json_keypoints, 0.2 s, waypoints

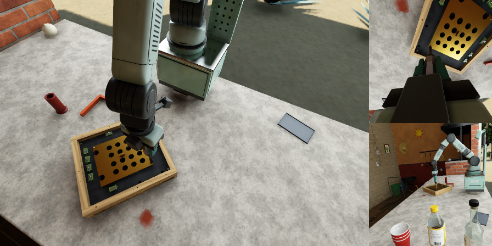R 453 67 181, 1 0 -100, -3 -100 0, 29. Camera 604 231 644, -51 -19 -84, -44 89 6
{"arm": {"points": [452.1, 66.3, 301.2, 453.6, 91.5, 181.3, 452.3, 42.1, 181.1]}}

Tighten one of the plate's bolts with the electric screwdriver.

{"arm": {"points": [453.4, 66.5, 301.2, 454.2, 76.5, 181.2, 453.7, 56.5, 181.2]}}
